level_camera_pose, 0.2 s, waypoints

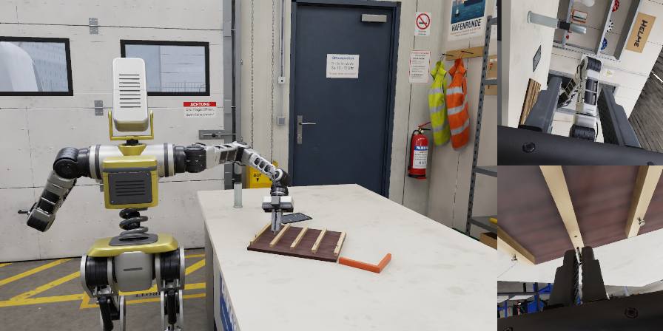R 99 480 1385, -13 78 -62, 94 -10 -32, 6. L -565 330 1776, 98 0 20, 0 -100 0, 40. Base. Camera 1301, 0 17 98, 100 0 0
R525620596487578438594490468006 L359582694598500520500400500040 B500500500

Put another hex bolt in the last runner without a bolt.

R525621596487578438594490468000
